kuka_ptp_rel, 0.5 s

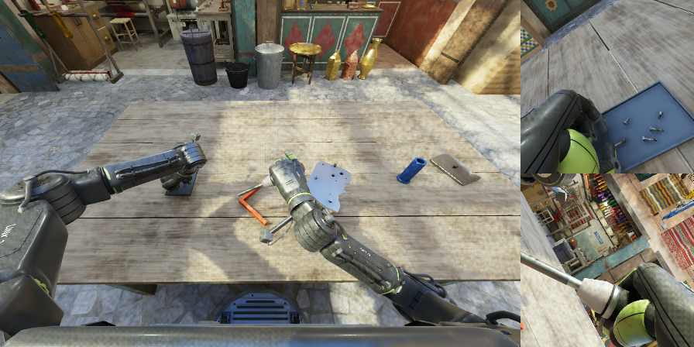R joints 17 26 -51 134 -29 -64 28, 454 -58 172, 76 -7 -65, 60 48 64, 0, tips 15 41 123, 21 47 124, 4 45 121, -12 47 122, -27 89 109. L joints 68 39 -88 89 44 -102 145, 519 297 26, 16 0 -99, 0 -100 0, 2, tips 18 -35 106, 18 -59 107, 7 -44 73, -10 -40 65, -21 -39 58. Torso joints 384. Base. Head 0 50. Camera 100 1 589, 64 0 -77, 0 -100 0

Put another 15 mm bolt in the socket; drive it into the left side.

R: PTP_REL {A1 -11.30, A2 -11.64, A3 -2.30, A4 -8.12, A5 -17.88, A6 -1.63, A7 16.90}
L: PTP_REL {A1 -1.19, A2 -1.88, A3 -0.39, A4 -3.78, A5 -1.00, A6 2.20, A7 -0.48}
L: GRIP(0.5)
L: SET_thumb({thumb_x 0.1, thumb_y -1.0, thumb_z 0.1})
L: SET_middle({middle_x 0.1, middle_y 0.0, middle_z -2.5})
L: SET_ring({ring_x 0.0, ring_y -1.0, ring_z -1.3})
L: SET_little({little_x -0.9, little_y -1.0, little_z -2.2})
